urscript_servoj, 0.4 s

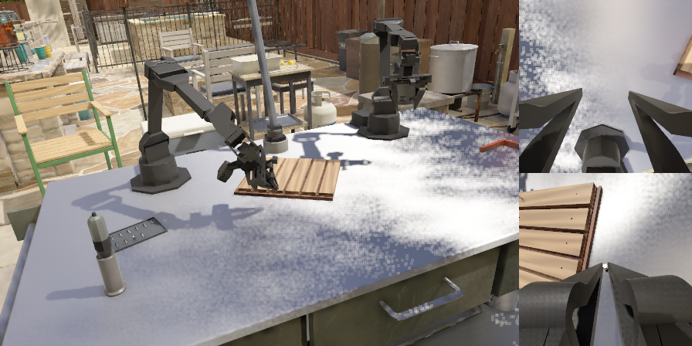R joints 25 21 97 36 58 -58, 436 -186 69, -7 51 -86, 89 -36 -29, 6. L joints 24 -16 113 0 78 -1, 326 350 191, 8 -4 -100, -42 -91 0, 54. Camera 1384 -551 574, -86 29 -41, 35 93 -8
servoj([0.4308, 0.3748, 1.6871, 0.6260, 1.0085, -1.0102]) # right
rq_move(232) # right
servoj([0.4233, -0.2721, 1.9747, 0.0005, 1.3534, -0.0134]) # left
rq_move(45) # left

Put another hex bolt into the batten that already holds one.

servoj([0.5794, 0.4487, 1.6373, 0.8540, 0.8268, -1.2398]) # right
rq_move(250) # right
